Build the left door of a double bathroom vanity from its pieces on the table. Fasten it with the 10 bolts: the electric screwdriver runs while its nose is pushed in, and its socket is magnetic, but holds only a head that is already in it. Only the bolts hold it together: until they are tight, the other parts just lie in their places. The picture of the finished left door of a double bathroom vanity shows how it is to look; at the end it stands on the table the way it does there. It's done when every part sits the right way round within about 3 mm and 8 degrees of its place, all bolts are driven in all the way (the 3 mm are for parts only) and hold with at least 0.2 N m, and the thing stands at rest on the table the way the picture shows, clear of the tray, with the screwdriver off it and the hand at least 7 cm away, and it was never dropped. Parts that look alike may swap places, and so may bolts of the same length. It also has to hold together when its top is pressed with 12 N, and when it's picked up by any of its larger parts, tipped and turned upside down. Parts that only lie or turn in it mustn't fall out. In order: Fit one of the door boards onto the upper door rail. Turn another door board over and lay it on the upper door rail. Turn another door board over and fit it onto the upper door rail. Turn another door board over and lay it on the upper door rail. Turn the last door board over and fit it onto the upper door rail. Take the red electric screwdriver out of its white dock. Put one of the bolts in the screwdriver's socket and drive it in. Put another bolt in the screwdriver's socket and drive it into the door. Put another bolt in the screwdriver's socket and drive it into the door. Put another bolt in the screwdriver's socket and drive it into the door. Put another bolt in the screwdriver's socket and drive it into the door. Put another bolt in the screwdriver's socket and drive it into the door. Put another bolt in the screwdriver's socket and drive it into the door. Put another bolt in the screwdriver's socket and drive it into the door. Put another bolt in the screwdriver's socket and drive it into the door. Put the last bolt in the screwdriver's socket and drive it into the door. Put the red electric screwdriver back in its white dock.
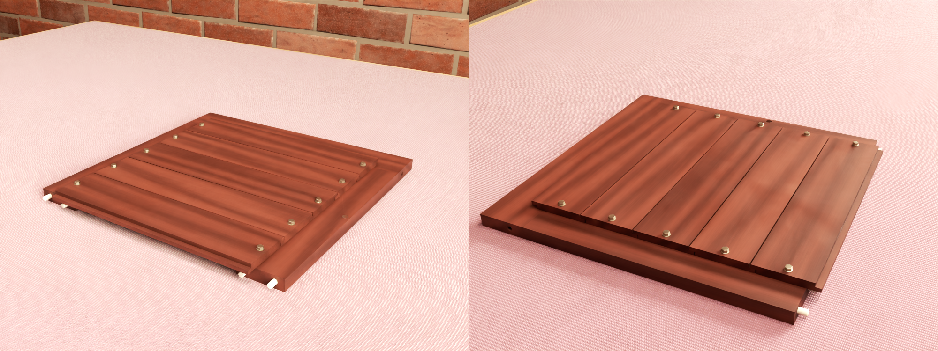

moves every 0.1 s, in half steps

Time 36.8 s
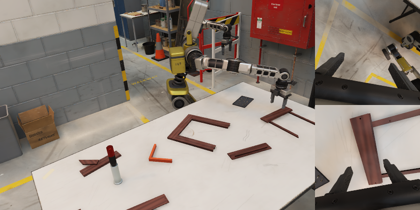C529 R671724618497600505548506412076e604657636 L636697816500600500432500427110e582638863

hold
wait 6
R500504500
R500514500
R501528499
R503546497
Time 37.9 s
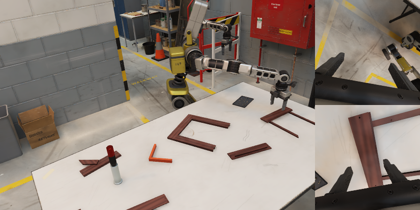C529 R671728617497600505548506412076e605659637 L636697816500600500432500427110e582638863

R503558497
R501556499
R499544499
R499530499
R501518499
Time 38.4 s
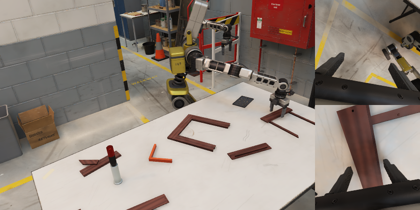C529 R671740617497600505548506412076e608666639 L636697816500600500432500427110e582638863

R501510499
R500504500
hold
R500500500500500500460
R499500499500500500460
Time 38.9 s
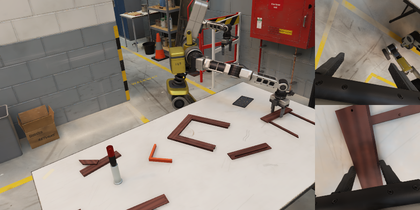C529 R671741617497600505548506412057e608667640 L636697816500600500432500427110e582638863

R500500500500500500460
R500500500500500500490
R500500500500500500490
R500500500500500500490
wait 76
L500500500500500500466
R500494500 L500492500
R500488500 L500480500
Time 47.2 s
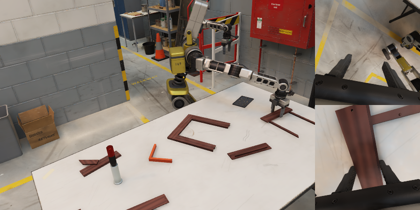C529 R671740617497600505548506413057e608667639 L636696816500600500432500427076e582638863

R499474501 L499458499
R497460506500502500500 L499438499
R492450520500506500500 L499428499
R482444536500508500500 L499428501
R473438552500512500500 L499446501
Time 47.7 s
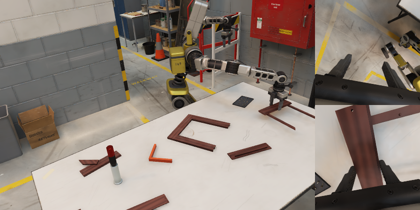C529 R668728623497600505544506410057e602658634 L636679816500600500432500427076e581633862

R466434564500516500500 L501468501e498482493
R463432576501516501500 L501484501
R464432579501516501500
R464432579501518501500
R465432577501518501500 L500500500
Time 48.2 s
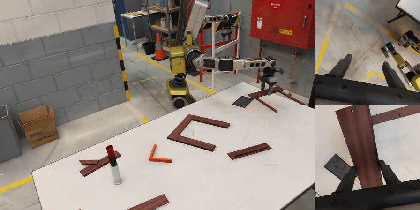C529 R659710643499600505528506404057e590649626 L636676816500600500432500427076e581631861

R465432577501518501500
R462434577501518501500
R461434579501518501500
R461434581501518501500
R462432580500518503500
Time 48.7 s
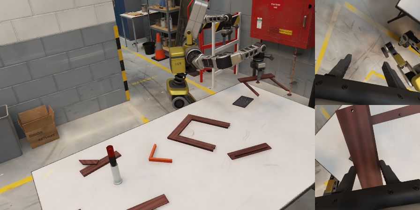C529 R649692665500600506511506401057e586643626 L636676816500600500432500427076e581631861

R464428579500516503500e506460517
R466434573501516501500
R469446564500514500500
R480462547500510500500
R489474529501506501500
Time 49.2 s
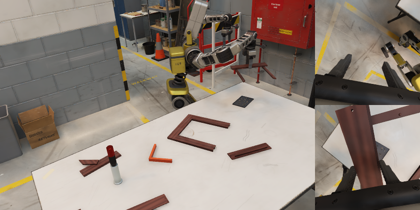C529 R641677681500600506498506400057e588634630 L636676816500600500432500427076e581631861

R496486513
R497496503
hold
R500500500
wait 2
B498500501
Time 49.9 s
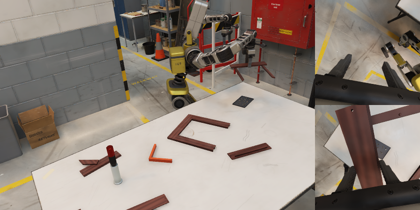C529 R641676682500600506498506400057e588634631 L636676816500600500432500427076e581631861

R503500503 L497500503 B492500505
R503500508 L493500507500498500500 B483500510
R503498514499496499500 L489498512500496500500 B475500514
R506496514 L488498513500496500500 B467499519
R507498513500496500500 L489500514500496500500 B460499523
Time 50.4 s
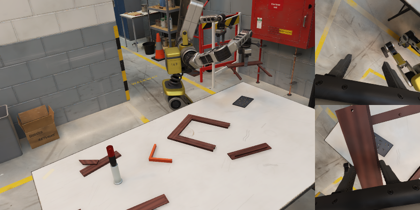C529 R634676688500600506504506400057e584633634 L621676822500600500436500423076e563632863

R505498515500496500500 L488500513500496500500 B454499527
R505498515501496499500 L488500513500496500500 B448499530
R505498515 L489500512 B442498533
R503500511500498500500 L489498509500498500500 B438498536
R502500510 L490498507 B435498538
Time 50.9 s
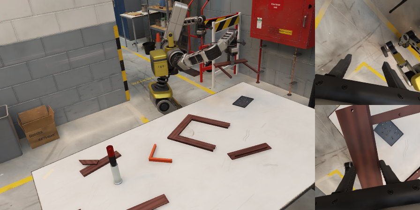C529 R612676701499600506519506402057e570632640 L579676831500600500449500414076e516634864

R503500508500498500500 L493500507500498500500 B433498539
R502498507 L494500506 B431497540
R500498503500498500500 L496498502500498500500 B430497540
R500500503 L497498500 B431497540
B433498539
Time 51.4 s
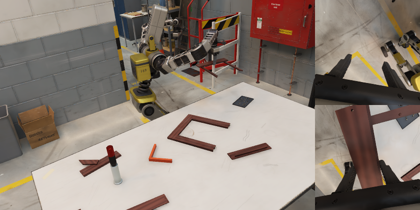C529 R580676711497600505535506407057e549631644 L526676833500600500464500407076e459635856

R501500499 B435498538
R500498494 L504502498 B438498536
R500498492 L507500496 B442498534
R500500492500502500500e493496493 L508500494501502501500 B447498531
R501502490 L510500496 B453499527
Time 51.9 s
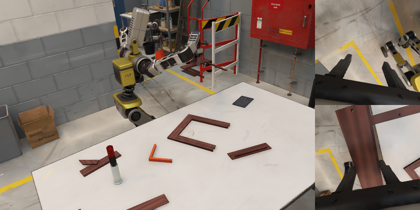C529 R551676712497600505547506412057e529631642 L482676827500600500476500403076e413634841

R501500487500504500500 L513500495500504500500 B459499523
R503500486 L514500494 B466499520
R503500486500504500500 L515500493500504500500 B474500516
R503500486500504500500 L517502494500504500500 B483500510
R501500484500504500500 L518502495500504500500 B491500505
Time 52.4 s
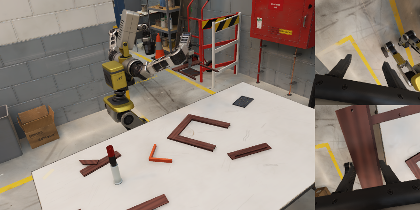C529 R537676708497600505550506414057e518632637 L463676820500600500480500402076e393633830

R502502480500504500500 L520500494500504500500 B495500499
R502502477500506500500 L522500491500506500500 B491500490
R499498469500506500500 L527500487500508500500 B480500477
R496496458500508500500 L533498479500508500500e535480492 B468501464
R493498452500510500500 L536498474500510500500 B458502453
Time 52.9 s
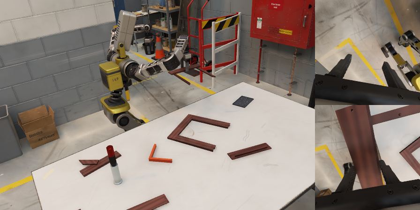C529 R529676688497600506539506408057e503635620 L470676809499600500468500405076e400630826

R492500453500510500500 L536498474501510499500 B451503444
R492498459500510500500 L533500477501510499500 B444503436
R491496463499508499500 L525500477500508500500 B439504430
R489498471499506499500 L518498478500506500500 B436504426
R491498483500506500500 L514498486499504499500 B436505425
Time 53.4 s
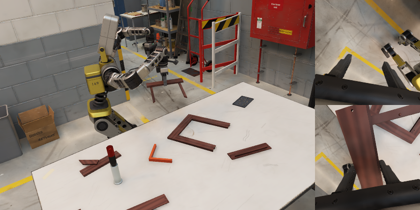C529 R488676638500600506507506400057e444640581 L471676771499600501439500421076e410627808

R496498490 L508500491 B437505426
R500498500 L500502500 B440504430
R503500508499498501500 L496502507 B445503436
R510500515499496501500 L493500516501498499500 B451503443
R517500522500494500500 L491500524500494500500 B459502452
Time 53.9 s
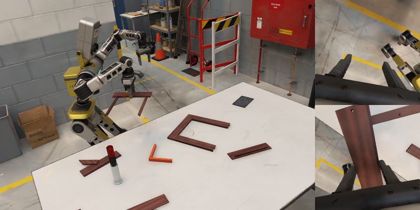C529 R439676609501600506481506402057e382640566 L457676742500600501420500440076e406627794

R520498528500492500500 L488500533500492500500 B469501463
R526500531499492501500 L487502537500492500500 B480500476
R530502535499490501500 L485504541500490500500 B490500488
R532500536500490500500 L483502541499490501500
R526500531501492499500e526478519 L484500534499492501500e472506523
